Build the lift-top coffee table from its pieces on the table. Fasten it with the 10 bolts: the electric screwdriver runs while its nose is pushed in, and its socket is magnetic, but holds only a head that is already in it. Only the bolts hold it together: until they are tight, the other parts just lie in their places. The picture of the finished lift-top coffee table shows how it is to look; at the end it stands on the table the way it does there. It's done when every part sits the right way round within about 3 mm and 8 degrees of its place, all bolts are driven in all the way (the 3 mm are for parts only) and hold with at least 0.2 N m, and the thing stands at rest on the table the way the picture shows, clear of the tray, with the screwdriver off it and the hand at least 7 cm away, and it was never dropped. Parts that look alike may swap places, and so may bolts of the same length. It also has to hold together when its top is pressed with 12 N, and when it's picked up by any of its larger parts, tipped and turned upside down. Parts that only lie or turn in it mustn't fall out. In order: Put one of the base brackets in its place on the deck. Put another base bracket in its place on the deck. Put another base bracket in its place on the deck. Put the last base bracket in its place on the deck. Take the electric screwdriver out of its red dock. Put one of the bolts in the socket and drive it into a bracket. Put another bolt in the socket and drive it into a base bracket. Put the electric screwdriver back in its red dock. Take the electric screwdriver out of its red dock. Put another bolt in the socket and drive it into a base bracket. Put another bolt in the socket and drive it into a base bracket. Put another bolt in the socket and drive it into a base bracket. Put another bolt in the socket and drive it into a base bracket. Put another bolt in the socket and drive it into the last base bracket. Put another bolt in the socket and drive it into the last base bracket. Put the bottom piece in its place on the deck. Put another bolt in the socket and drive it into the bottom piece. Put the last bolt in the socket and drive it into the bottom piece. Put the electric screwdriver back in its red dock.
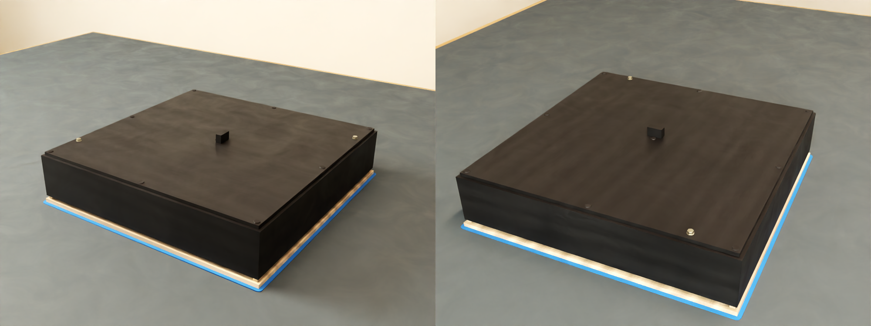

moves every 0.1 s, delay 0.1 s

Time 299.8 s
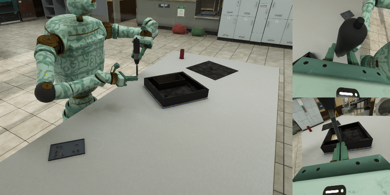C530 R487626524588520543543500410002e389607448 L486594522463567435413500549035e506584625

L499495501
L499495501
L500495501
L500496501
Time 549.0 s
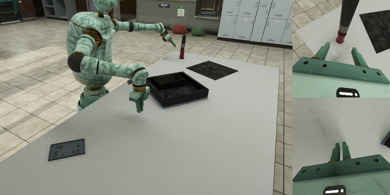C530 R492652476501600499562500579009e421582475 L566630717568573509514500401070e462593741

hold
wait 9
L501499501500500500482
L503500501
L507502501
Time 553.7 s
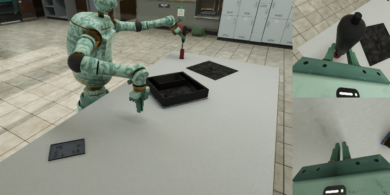C530 R492652476501600499562500579009e421582475 L587616720568573509514500401036e480590728

L499479500
L499488500
L499494500
L499497500
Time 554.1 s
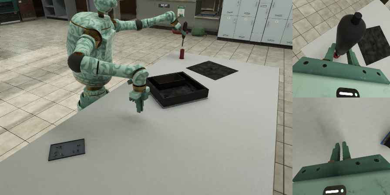C530 R492652476501600499562500579009e421582475 L587606720568573509514499401036e481587727

hold
hold
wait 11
B499496496
B495487486
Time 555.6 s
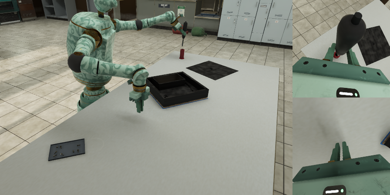C530 R492652476501600499562500579009e421582475 L587606720568573509514500401036e481587727

B491476475
B488467466
B486461460
B485460458
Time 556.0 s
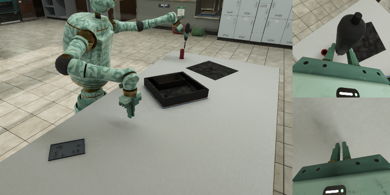C530 R478652460501600499567500574009e407582464 L590606697568573504507499400036e485587712

B486462460
B488466465
B491475474
B495486486
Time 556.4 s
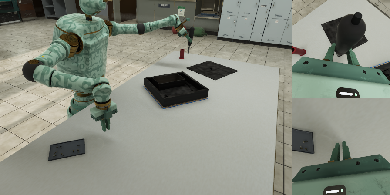C530 R451652435501600499576499565009e381582448 L590606657568573496495500400036e488587684

B498492492
B498487487
B497475475
B495465465
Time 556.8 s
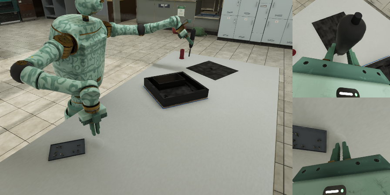C530 R442651429501600499578500562009e371582442 L591607644568573493490499400036e488587675

B494458458
B494456456
B494458458
B495465464
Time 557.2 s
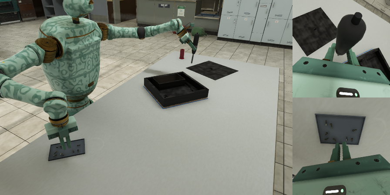C530 R413652405501600499585500552009e346582429 L587606601567573485478500402036e490587645

B496475474
B498488488
hold
hold
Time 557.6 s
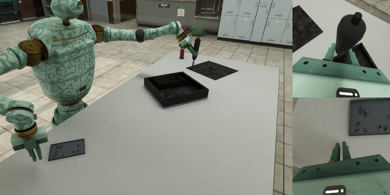C530 R394652393501600499589499545009e329582422 L582606574565573480471500404036e490587626

hold
hold
hold
hold
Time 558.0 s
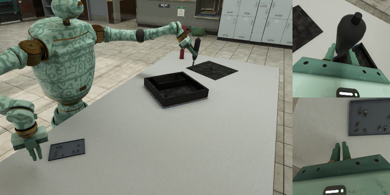C530 R394652393501600499589500545009e329582422 L583606574565573480471500404036e490587626

hold
L499498500
hold
hold
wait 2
